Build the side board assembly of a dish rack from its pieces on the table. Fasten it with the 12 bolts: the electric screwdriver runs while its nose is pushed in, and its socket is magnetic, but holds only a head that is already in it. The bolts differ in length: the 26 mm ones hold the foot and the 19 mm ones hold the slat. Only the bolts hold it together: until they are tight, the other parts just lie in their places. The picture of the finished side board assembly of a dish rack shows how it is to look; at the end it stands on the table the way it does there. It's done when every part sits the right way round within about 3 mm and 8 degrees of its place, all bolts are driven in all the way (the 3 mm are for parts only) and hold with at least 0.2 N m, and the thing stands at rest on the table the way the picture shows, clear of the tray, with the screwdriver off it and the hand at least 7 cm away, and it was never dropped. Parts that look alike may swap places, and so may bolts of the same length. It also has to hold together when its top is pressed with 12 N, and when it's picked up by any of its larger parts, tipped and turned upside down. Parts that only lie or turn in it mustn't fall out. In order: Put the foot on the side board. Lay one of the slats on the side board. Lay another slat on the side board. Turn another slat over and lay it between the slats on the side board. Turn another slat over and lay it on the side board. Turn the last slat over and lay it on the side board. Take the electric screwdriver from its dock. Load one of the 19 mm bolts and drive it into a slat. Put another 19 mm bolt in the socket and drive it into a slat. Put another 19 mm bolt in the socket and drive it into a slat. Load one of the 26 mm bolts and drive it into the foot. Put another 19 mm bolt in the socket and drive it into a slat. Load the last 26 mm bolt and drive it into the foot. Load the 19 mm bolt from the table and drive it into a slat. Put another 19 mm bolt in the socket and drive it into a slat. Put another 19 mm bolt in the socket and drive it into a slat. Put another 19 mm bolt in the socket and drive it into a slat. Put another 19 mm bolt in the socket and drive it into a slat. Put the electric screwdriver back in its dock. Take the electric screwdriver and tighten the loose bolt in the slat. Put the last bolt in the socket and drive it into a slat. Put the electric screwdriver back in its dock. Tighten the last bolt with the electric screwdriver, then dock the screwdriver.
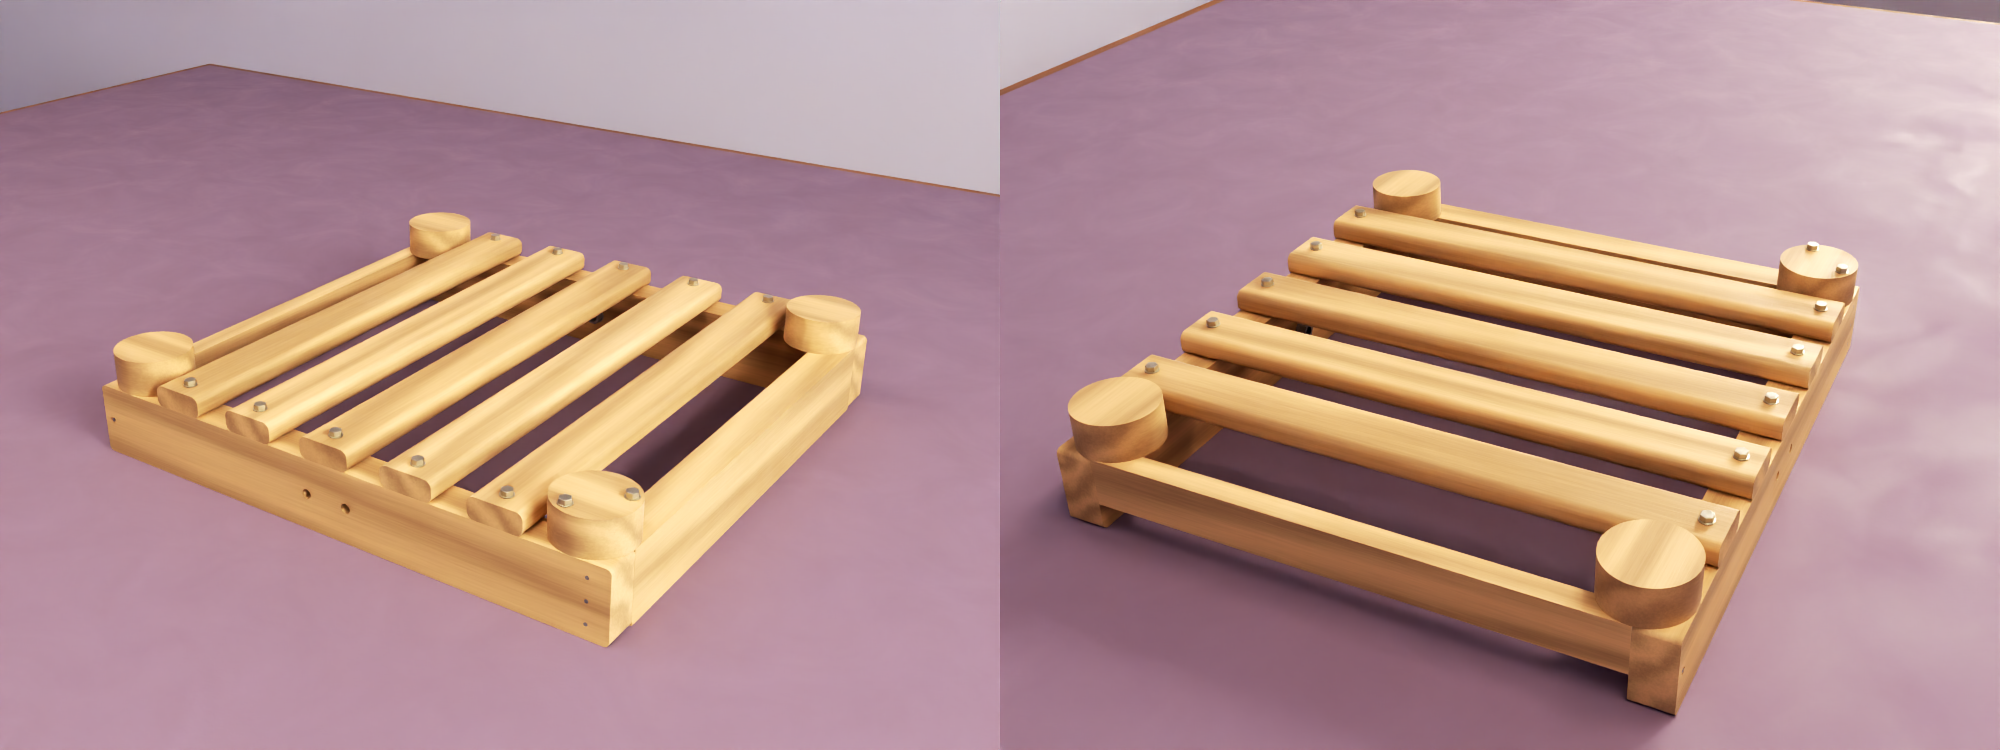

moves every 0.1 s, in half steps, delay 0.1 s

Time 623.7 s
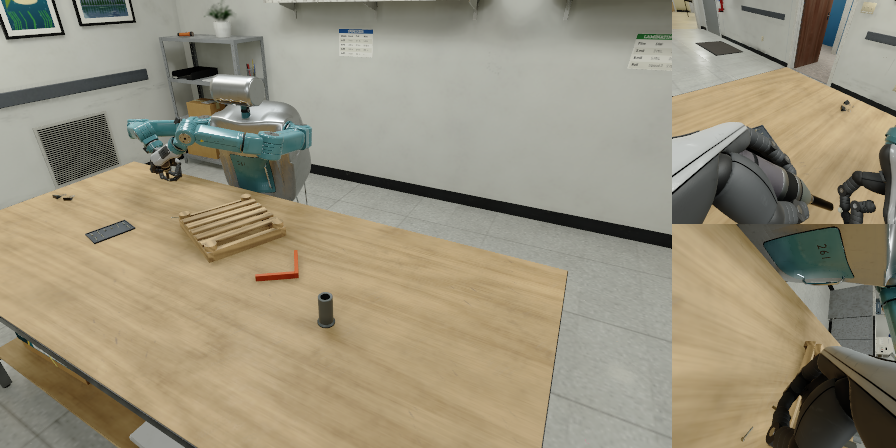C530 R329664634497581441596519521000t518539606i519551608m507545563e273631714 L338639611477571566583479551025t516474624i524434624m506434623e439619604

L496510517
L495510516e502496501
L495508511
L497506508
L497506508
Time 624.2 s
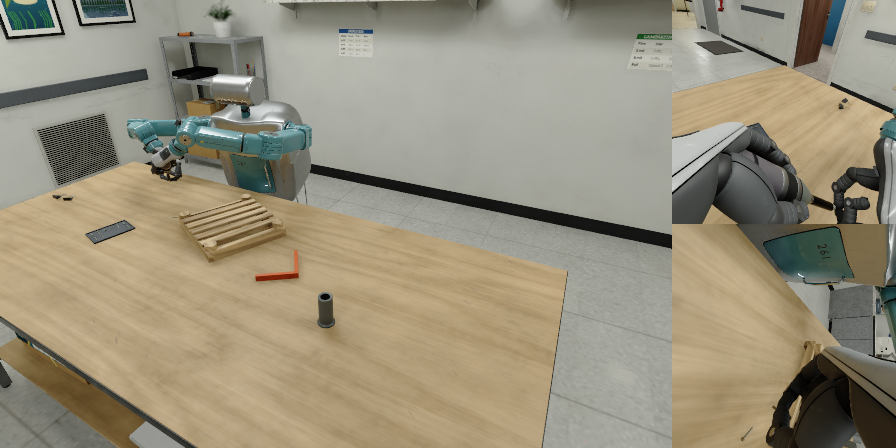C530 R329664634497581441596519521000t518539606i519551608m507545563e273631714 L337642615477571566583479551025t516474624i524434624m506434623e439619604

R500498500 L497504505
L498502503
L499500502
hold
Lt504467487
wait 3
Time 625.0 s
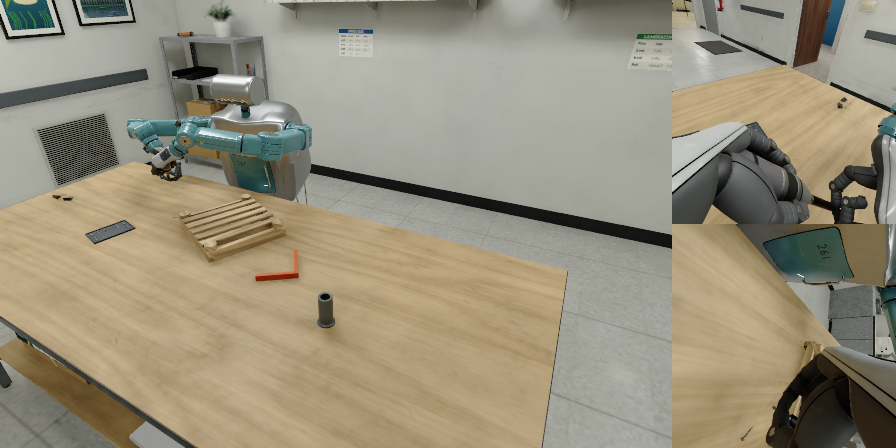C530 R329664634497581441596519521000t518539606i519551608m507545563e273631714 L336643616477571566583479551025t516474624i524434624m506434623e439619604

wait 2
L502500501499504504500i498515495
L501500503492520519500
L498498503484538535500
R500500500 L498498503480546542500
L498498503480548542500
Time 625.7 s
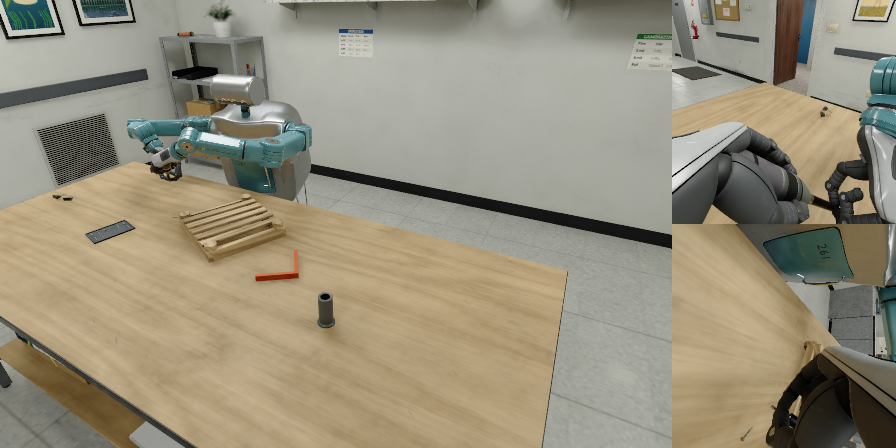C530 R329664634497581441596519521000t518539606i519552608m507545563e273631714 L336643617477572565593497536025t516474624i524435624m506434623e440625603

L499498504480548542500
L501498503482544538500
L502500501489526524500
Ri501496498 L503500499499506504500
Rt500505497 L503500499509480482500e515476495
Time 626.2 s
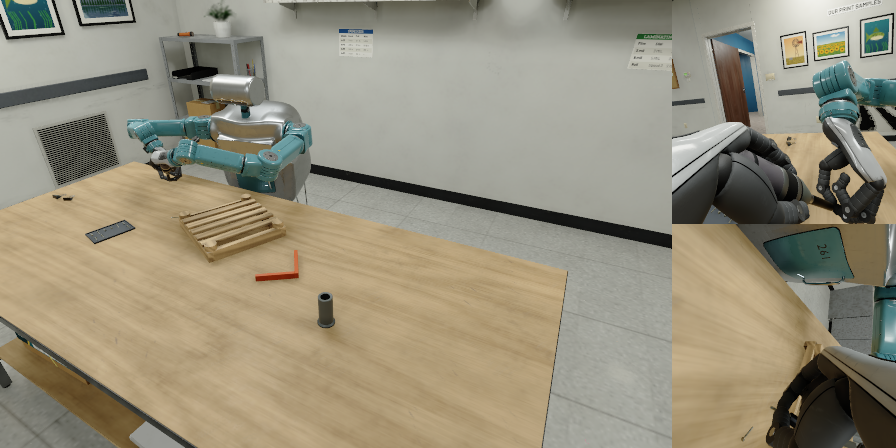C530 R329664634497581441596519521000t518539606i519552608m507545563e273631714 L336643617477575562596528502025t516474624i524435624m506434623e435638604

L500502500516462465500
L500500500518454457500
L497502501518452457500
L497500498518452457500
L500498500518452457500e495434508
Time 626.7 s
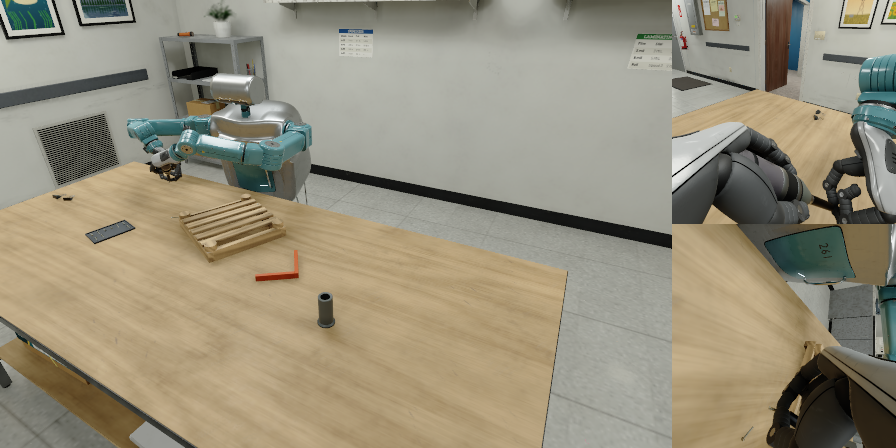C530 R328664634497581441596519521000t518539606i519552608m507545563e273631714 L336644617478572565592494538025t516474624i524435624m506434623e439627603

L499498502520452458500
L502498501520452458500
L502498501518452457500
L503500502518452457500e470450528
L502502501520452458500
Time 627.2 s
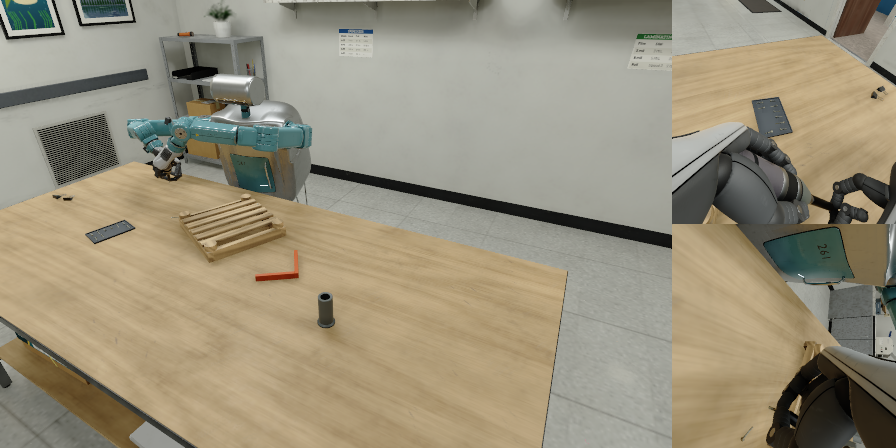C530 R329664634497581441596519521000t518539606i519552609m507545563e273631714 L336644617477569568558454567025t516474624i524435624m506434623e435613607

L502500501518456462500i497515495
L498502499511474476500
L497500498501496496500
L499498502491520518500
L501496503484538535500
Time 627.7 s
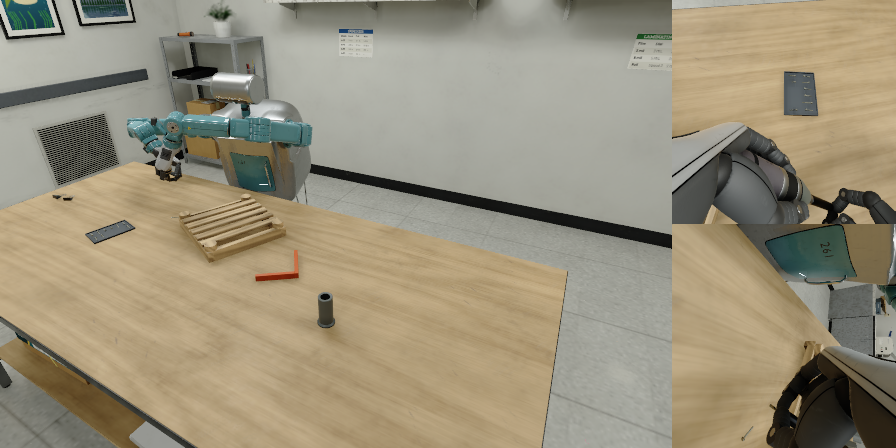C530 R328664634497581441596519521000t518539606i519551608m507545563e273630714 L336644617475568569532439572025t516474624i523434624m506434623e428606612

L499498502482546543500e540530471
L499498502482548543500
L499498502482548543500
L500496500482542538500
L502494497489526524500
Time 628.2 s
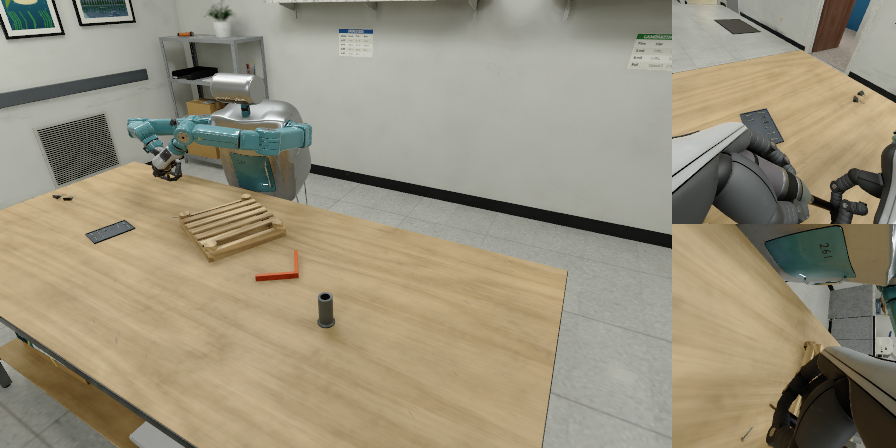C530 R329664634497581441596519521000t518539606i519551608m507545563e273630714 L336644617477571567577471557025t516474624i523434624m506434623e437615605

L504490493
L505486489
L506486487
L507484486
L507482486
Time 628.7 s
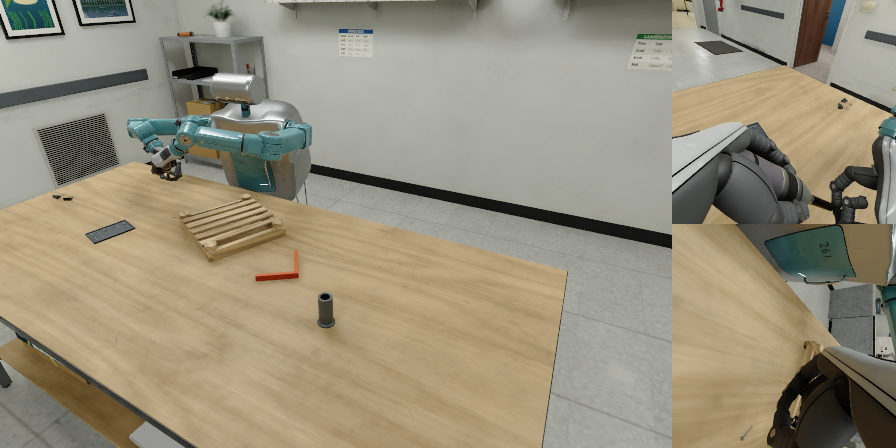C530 R329664634497581441596519521000t517539606i519552608m507545563e273630714 L337642615477571566583478551025t516474624i523434624m506434623e439619604

L507482483
R500502500t501504499i501496498 L505486482
hold
L501496496
Rt500504498 L500498500
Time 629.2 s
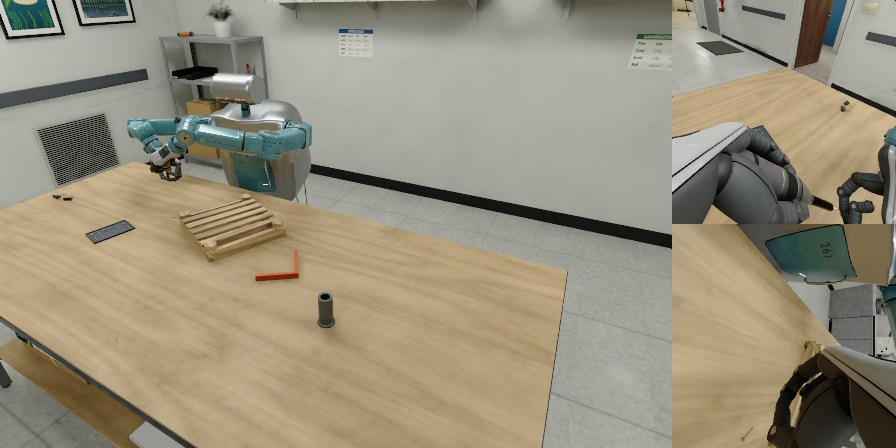C530 R329665634497581441596519521000t518541606i521550608m507545563e273630714 L338639611477571567583478551025t516474624i523434624m506434623e439618604

Ri499497498 Lt503467487
Rm500500501
hold
hold
hold
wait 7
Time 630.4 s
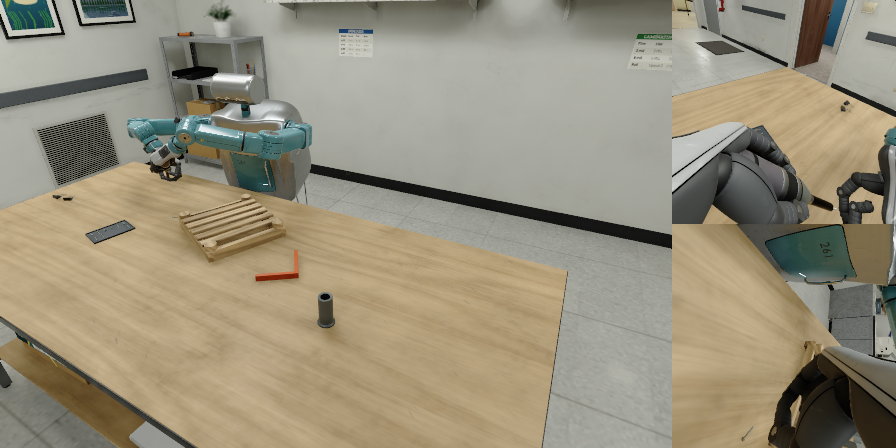C530 R329665634497581441596519521000t517541606i519550608m507545563e273630714 L338639611477571566583478551025t516474624i523434624m506434623e439618604

hold
hold
hold
hold
hold
hold
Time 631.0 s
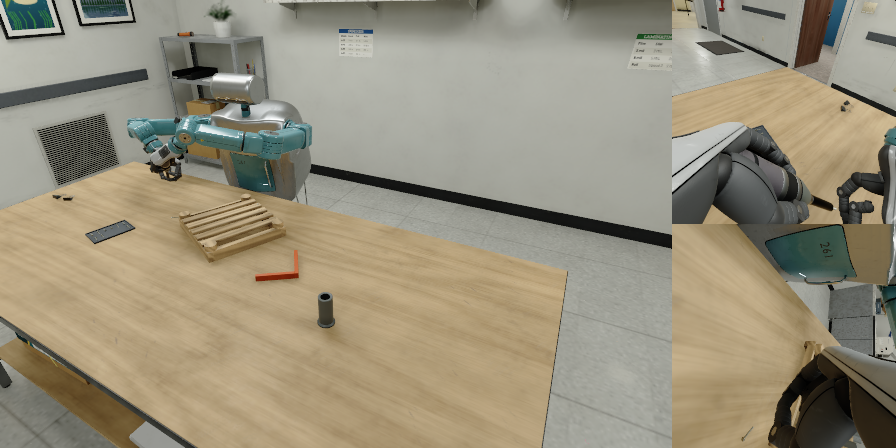C530 R329665634497581441596519521000t517541606i519550608m507545563e273630714 L338639611477571566583478552025t516474624i523434624m506434623e439618604

hold
hold
hold
hold
hold
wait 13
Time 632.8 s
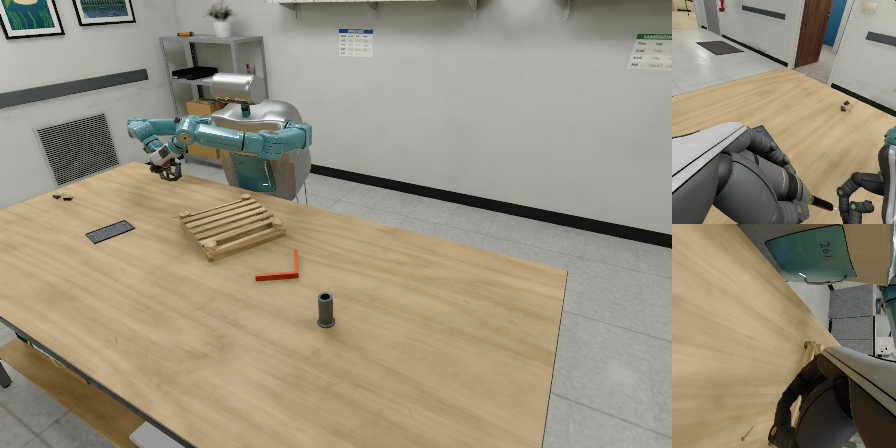C530 R329665634497581441596519521000t517541606i519550608m507545563e273630714 L338639611477571566583478552025t516474624i523434624m506434623e439618604

hold
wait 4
R501498503 L501496498
R500494507 L503494495
R497490508500502500500i501497498 L505490489497500498500
R493488507501506496500 L510486480493500496500
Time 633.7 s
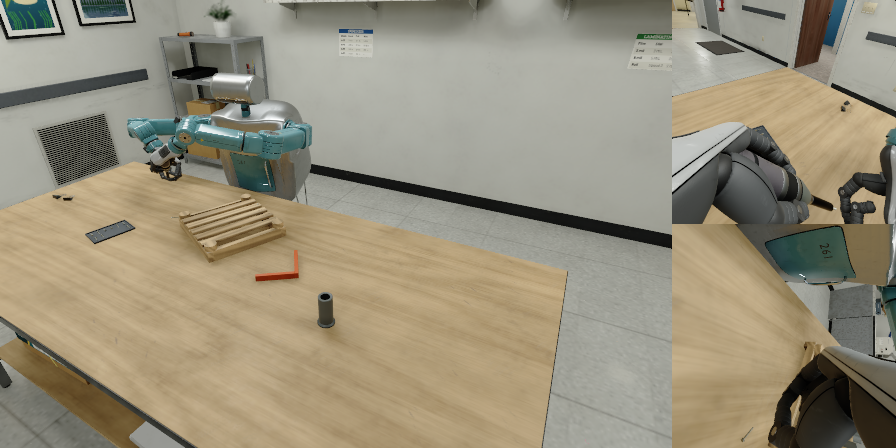C530 R329664634497581441596519521000t517541606i519550608m507545563e273630714 L338638611477571567583478551025t516474624i523434624m506434623e439618604

R484488499502514489500t501503499i500498498m500500501 L518484473486498493500
R477492485504522483500t501500499i500502499m500499505 L526484464479498489500
R468494469508530477500t500497500i499506500m500499509 L530486455472496484500
R460498455510538471500t501494501i499508500m500499505 L534492448464496481500e508454510
R457500445511544469500m500500502 L539498444459494478500t502467487
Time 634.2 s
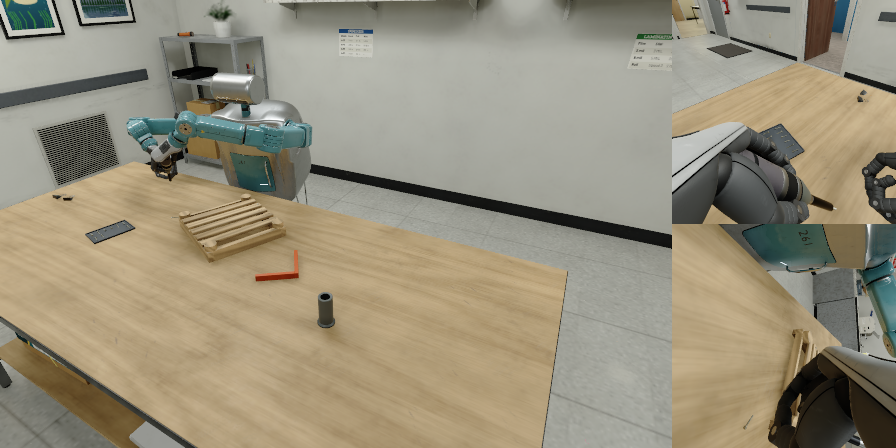C530 R324662632498583444600507506000t517541605i519553607m507544568e273631717 L344635602483582555580479556025t516474624i523434624m506434623e440612606

R455504442511546469500m500500502 L543502442456494476500
R453506440510548471500 L541506445455494478500
R455510442511548472500 L536516449459494478500t503467487
R456512443513548473500m500500502e500500481 L530526458466496483500
R456512443512550474500 L522530469473496487500
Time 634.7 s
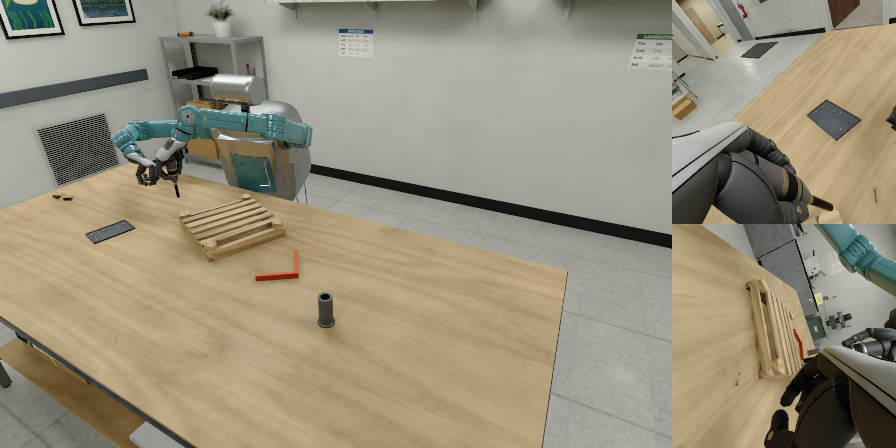C530 R312663617501589454591481464000t518536606i518559608m507543572e273634713 L355638586499598519573488567025t516474624i523434624m506434623e443603608

R453510443511550476500 L518528480480498490500e509492501
R455512444511550476500 L509522489487498494500
R457516445513552477500 L503518495
R458520444513552477500 L501518496
R457520441513552480500 L499510497
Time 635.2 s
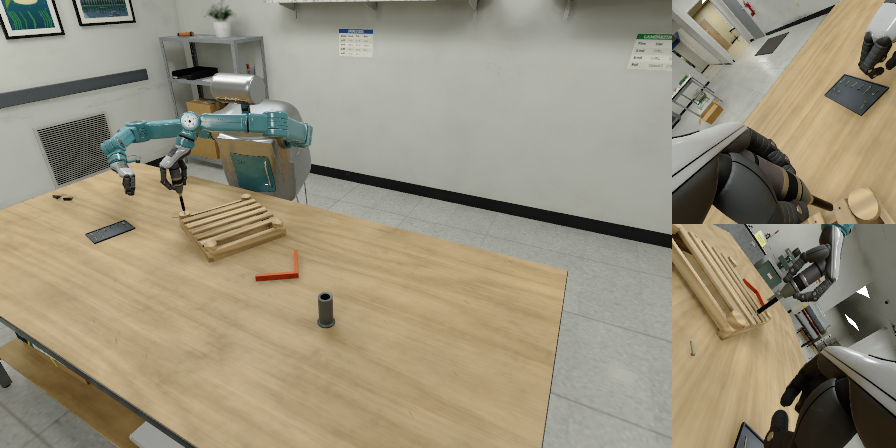C530 R300667603504593465560470426001t518535607i518559608m507543574e274633706 L359645581506600503571493570025t516474624i523434624m506434623e445602608

R457518441513552480500
R456518443515552481500
R455520444514552483500
R455522444514552485500
R458526444516554487500
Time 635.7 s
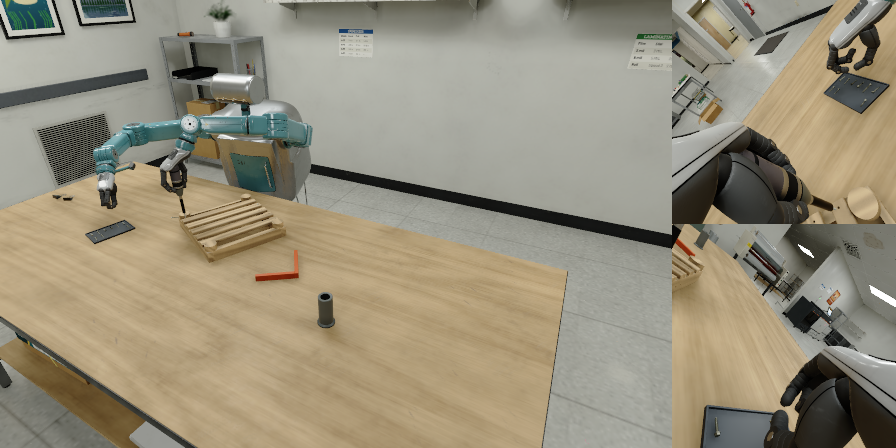C530 R288672587508596475513474404001t518535607i518559608m507543574e277632694 L359647580506600503571493570025t516474624i523434624m506434623e445603607

R460530448515550488500e528490435
R466532454514544490500
R473534465510536492500
R482534476508524495500
R490530486503514499500
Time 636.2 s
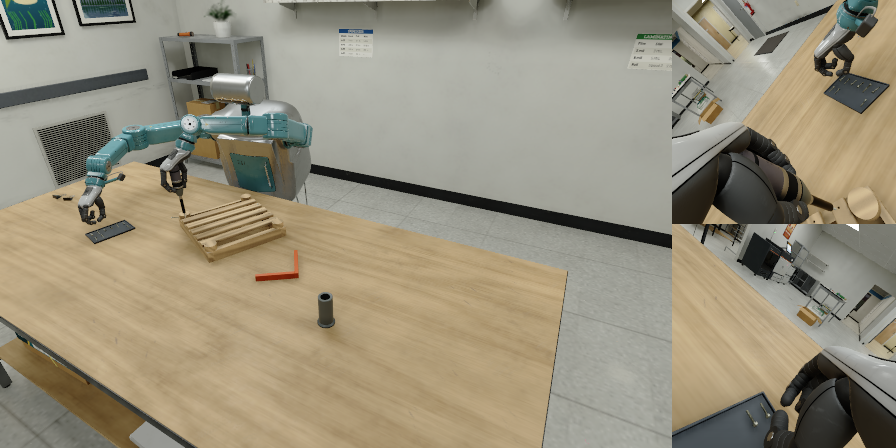C530 R279681575511598484470488405001t518535607i518559608m507543574e284632678 L359647580506600503571493570025t516474624i523434624m506434623e445603607

R496522495502506501500
R500514500
hold
hold
hold
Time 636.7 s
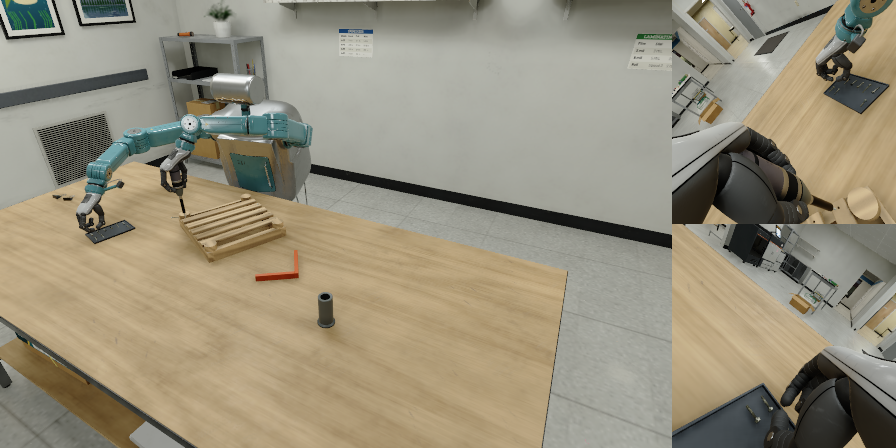C530 R277686574511598485464490407001t518535607i518559608m507543574e286634675 L358647580506600503571493570025t516474624i523434624m506434623e445603607

hold
hold
hold
hold
hold
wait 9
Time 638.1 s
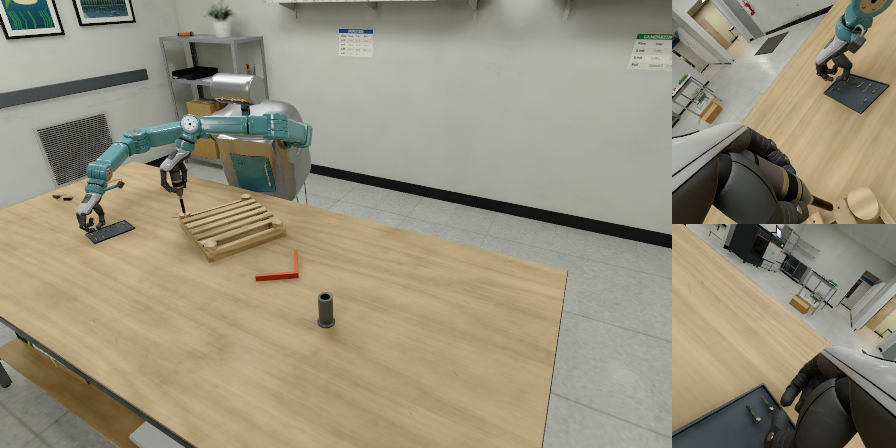C530 R277686574511598485464490407001t518535607i518559608m507543574e286634675 L359647580506600503571493570025t516474624i523434624m506434623e445603607

hold
hold
hold
hold
hold
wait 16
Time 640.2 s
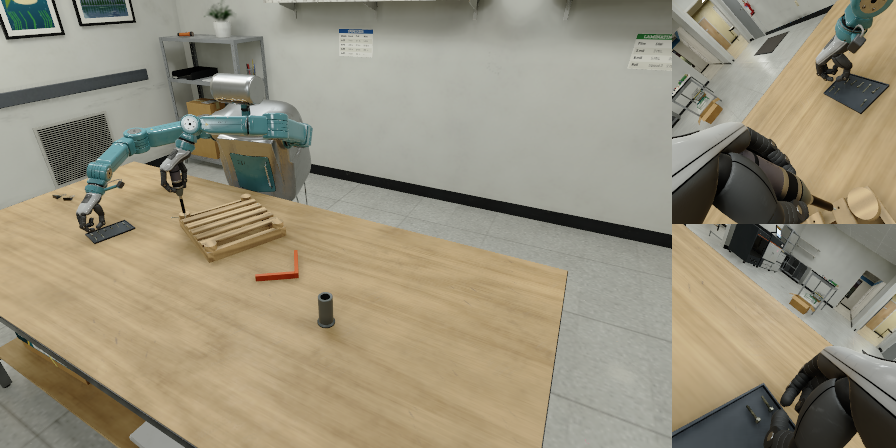C530 R277686574511598485464490407001t518535607i518559608m507543574e286634675 L359647580506600503571493570025t516474624i523434624m506434623e445603607

L497502501
L495506504
L495508504
L499506502
L500506500
L499504497
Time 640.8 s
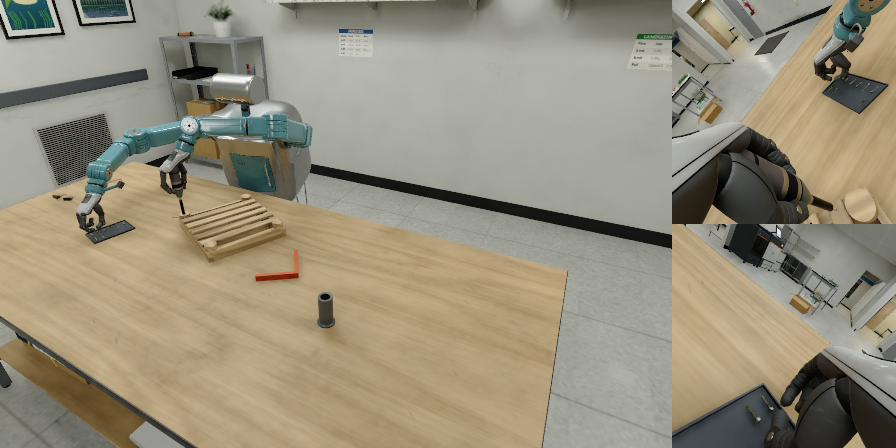C530 R277686574511598485464490407001t518535607i518559608m507543574e286634675 L358648581506600503571493570025t516474624i523434624m506434623e445603607

L499502497
L501502498
L501502498
L501502498
hold
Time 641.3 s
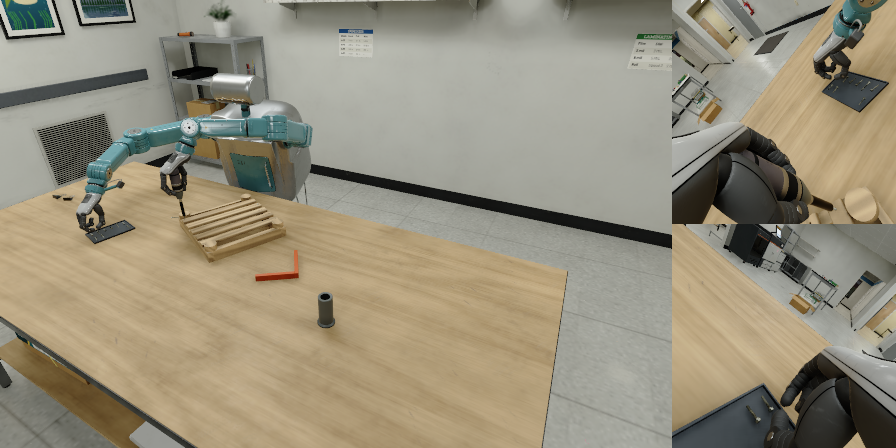C530 R278686574511598485464490407001t518535607i518559608m507543574e286634675 L358650580506600503571493570025t516474624i523434624m506434623e445604607

L500500500
hold
hold
hold
hold
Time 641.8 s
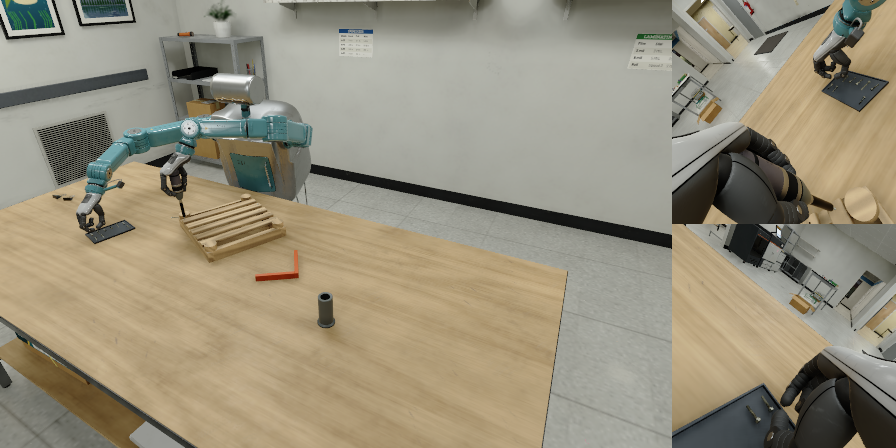C530 R277686574511598485464490407001t518535607i518559608m507543574e286634675 L358650580506600503571493570025t516474624i523434624m506434623e445604607

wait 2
L500500500
L500506500
L500508500
L503506502
L502502504i499514495
L496500502
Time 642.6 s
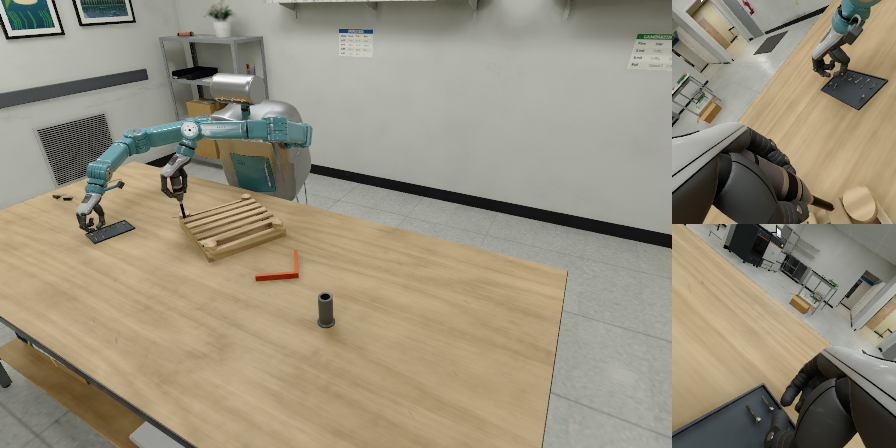C530 R277686574511598485464490407001t518535607i518559608m507543574e286634675 L358652580506600503571493570025t516474624i523434624m506434623e445605606

L496500499
L499498497
L503498499
L502500501
Lt503467487
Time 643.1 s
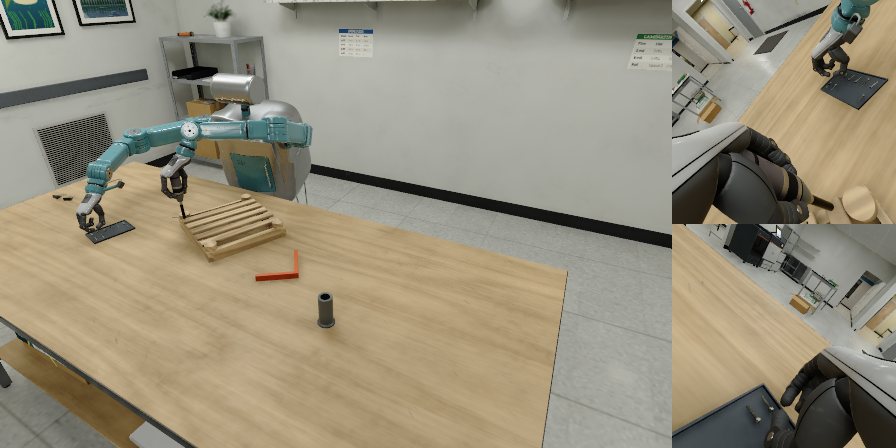C530 R277686574511598485464490407001t518535607i518559608m507543574e286634675 L358652580506600503571493570025t516474624i524434624m506434623e445605606

L498500499
L498502499
L502502501
L502504501
L500506500
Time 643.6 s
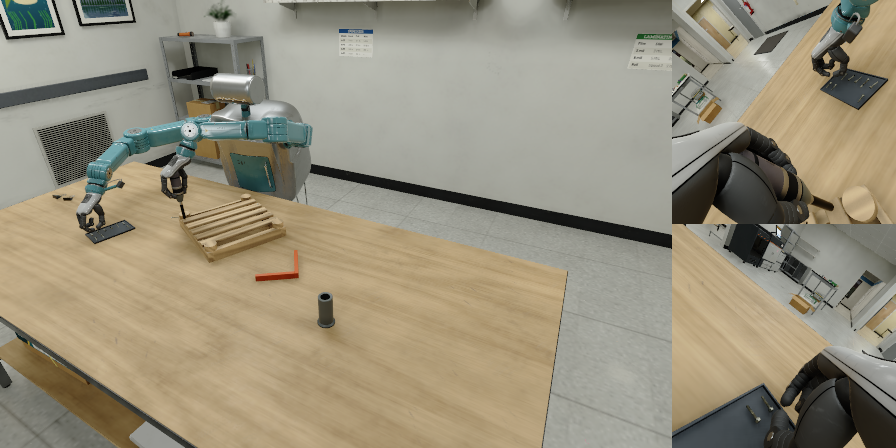C530 R278686574511598485464490407001t518535607i518559608m507543574e286634675 L358652580506600503571493570025t516474624i524434624m506434623e445605606

L500508500
L500510500
L500512500
L500512500t504467487
hold
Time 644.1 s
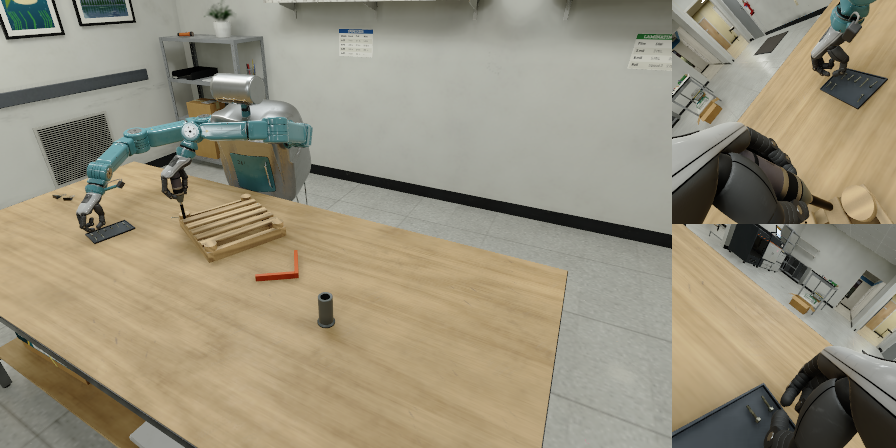C530 R278686574511598485464490407001t518535607i518559608m507543574e286634675 L358653580506600503571494570025t516474624i524435624m506434623e445606606

L500512500
Li497514495
hold
hold
hold
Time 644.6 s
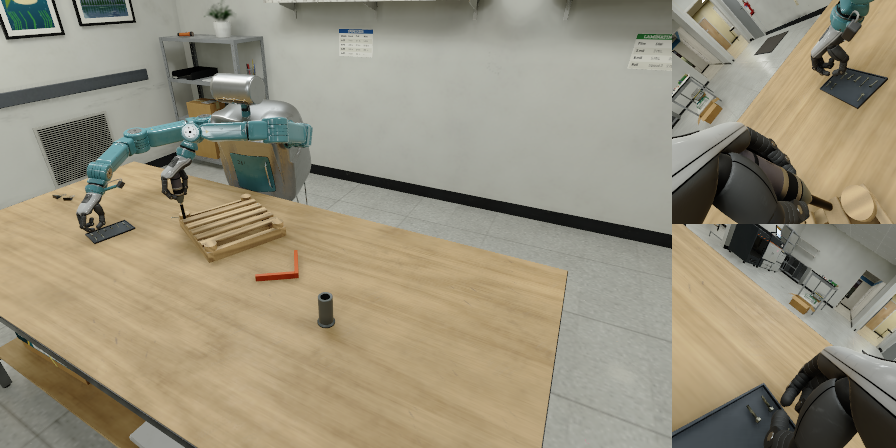C530 R278686574511598485464490407001t518535607i518559608m507543574e286634675 L358653580506600503571494570025t516474624i523434624m506434623e445606606

hold
hold
L500510500
Lt503467487
hold
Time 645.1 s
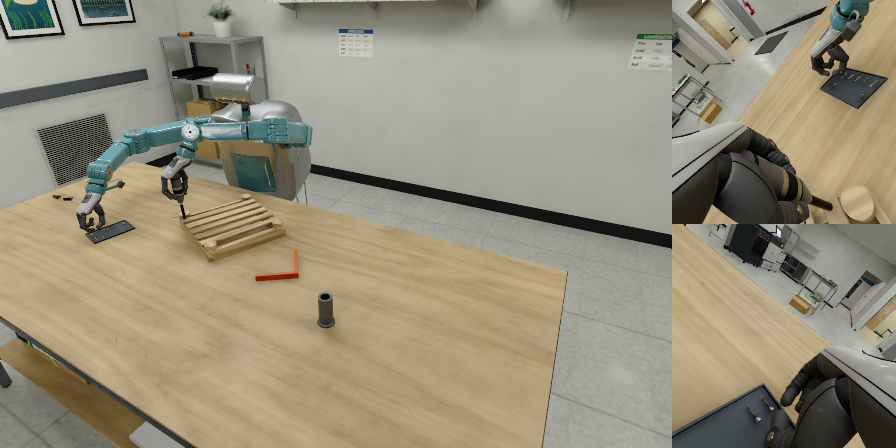C530 R278686574511598485464490407001t518535607i518559608m507543574e286634675 L358654580506600503571494570025t516474624i523434624m506434623e445606606

L500512500
Le500498500
L502512501
L501512498
hold
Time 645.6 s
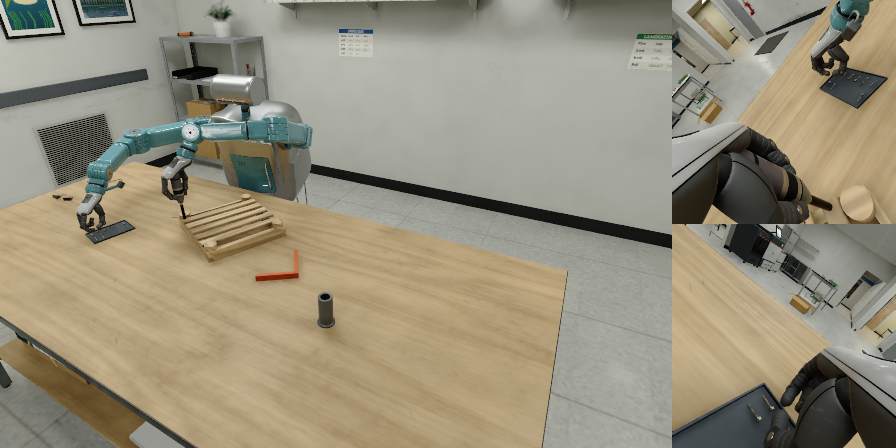C530 R278686574511598485464490407001t518535607i518559608m507543574e285634675 L358654580506600503571494570025t516474624i523434624m506434623e445606606

L500512500
hold
hold
hold
hold
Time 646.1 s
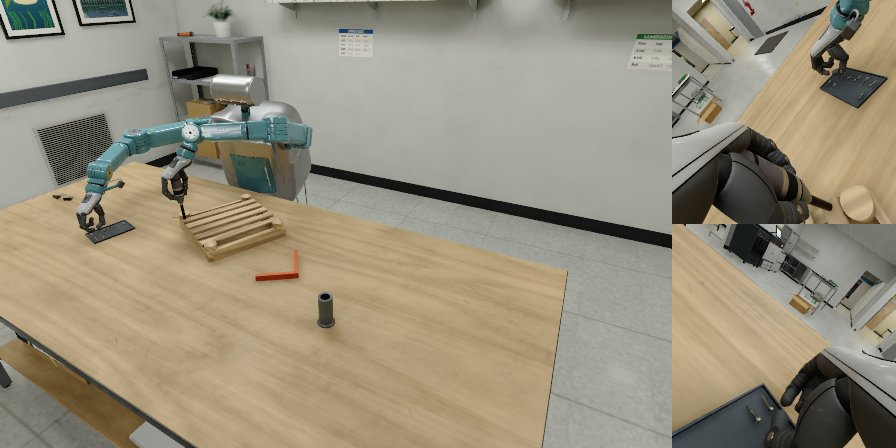C530 R278686574511598485464490407001t518535607i518559608m507543574e285634675 L358654580506600503571494570025t516474624i523434624m506434623e445606606

hold
hold
hold
hold
hold
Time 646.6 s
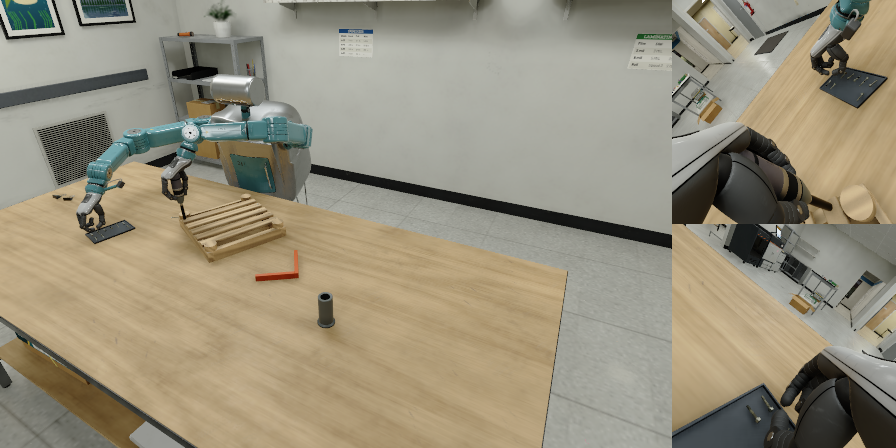C530 R278686574511598485464490407001t518535607i518559608m507543574e285634675 L358654580506600503571494570025t516474624i523434624m506434623e445606606

L500514500
L500516500
L500518500
L500520500
L500522500
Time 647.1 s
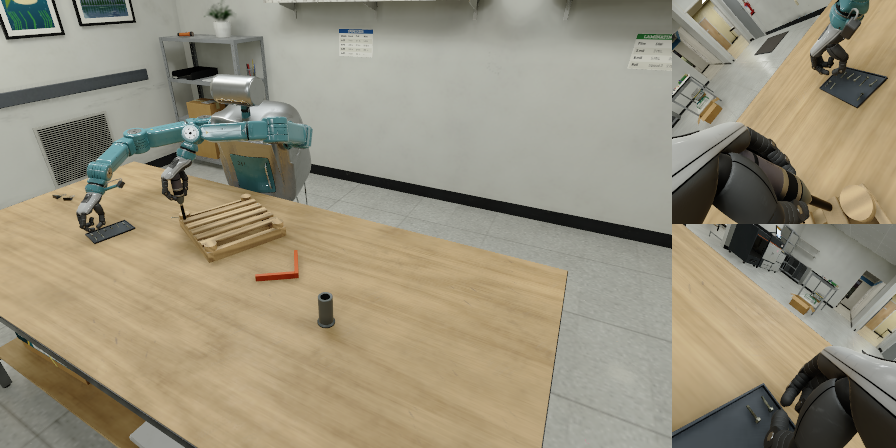C530 R278686574511598485464490407001t518535607i518559608m507543574e285634675 L358654580506600503571494570025t516474624i523434624m506434623e445606606

L500524500
hold
L501524498t503466485i499513496m499512495
hold
L500524500
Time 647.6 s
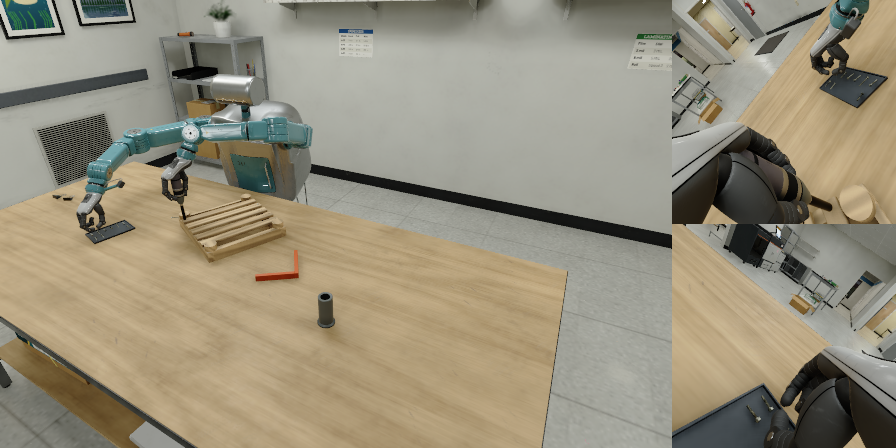C530 R278686574511598485464490407001t518535607i518559608m507543574e285634675 L358655580506600503571494570025t516474624i523435624m506434623e445606606

hold
L501524498
hold
hold
L501524498
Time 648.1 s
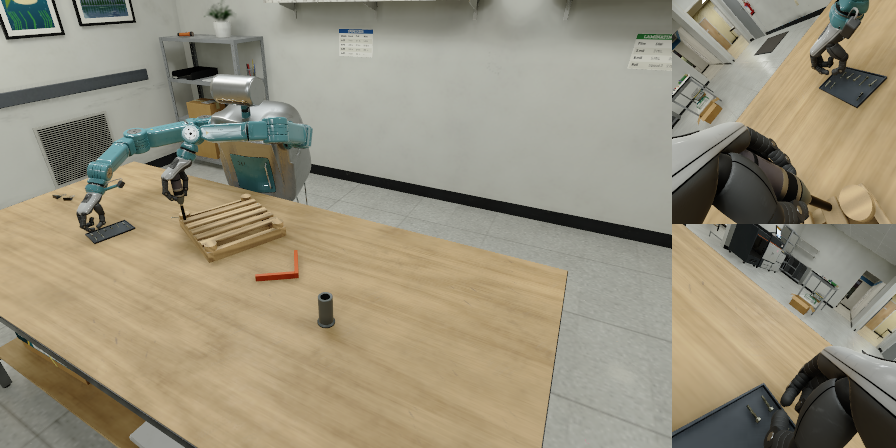C530 R278686574511598485464490407001t518535607i518559608m507543574e285634675 L358655580506600503571494570025t516474623i524435624m505434623e445606606

hold
L501524498
hold
L501524498
hold
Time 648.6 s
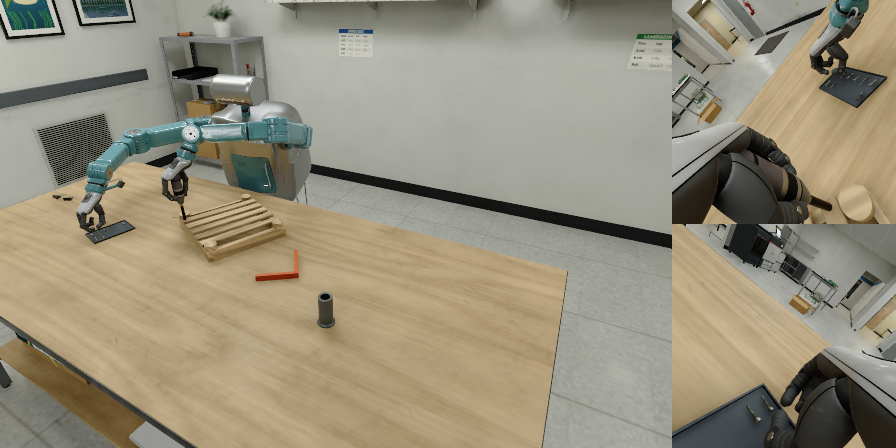C530 R278686574511598485464490407001t518535607i518559608m507543574e285634675 L358655580506600503571494570025t516474623i524435624m505434623e445606606

hold
hold
hold
hold
L500524500
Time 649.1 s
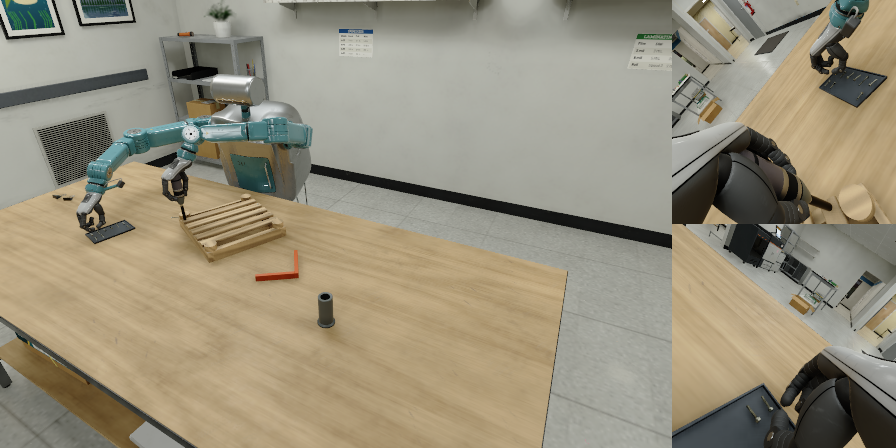C530 R278685574511598485464490407001t518535607i518559608m507543574e285634675 L358655580506600503571494570024t518474624i523434624m505435623e445606606

hold
L501524498
hold
hold
hold
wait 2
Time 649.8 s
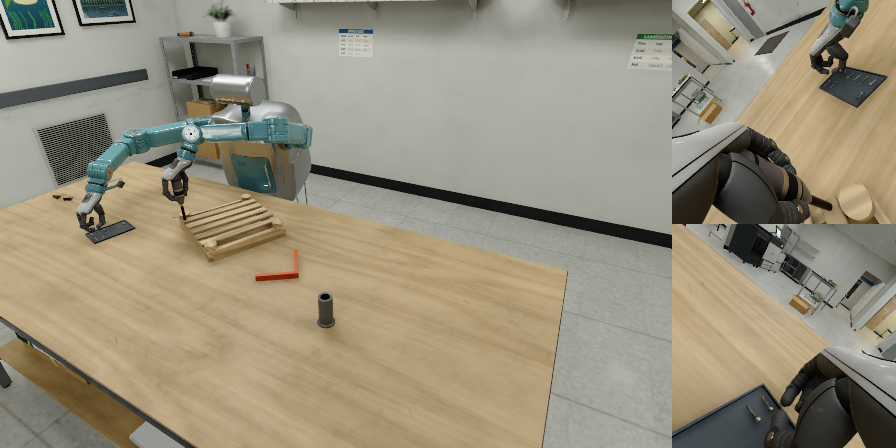C530 R278685574511598485464490407001t518535607i518559608m507543574e285634675 L358655580506600503571494570025t517474623i524434624m505435623e445606606

L501516498501498498500
L501502498501492498500
L501492498t502466486
L503490499500504500500
L503492499
L502486501
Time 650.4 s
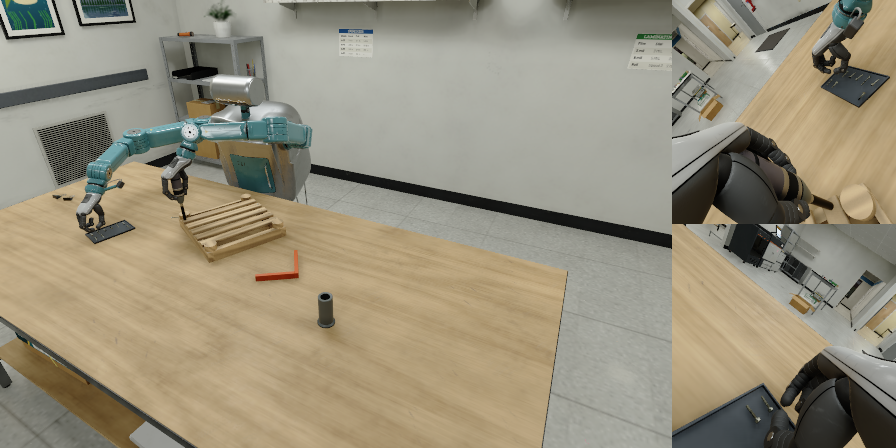C530 R277686573511598485464490407001t518535607i518559608m507543574e285634676 L358654580506600504570493571025t518474624i524434624m505434623e445606606

L500486500498498499500
L500492500
L500498500500498500500
hold
hold
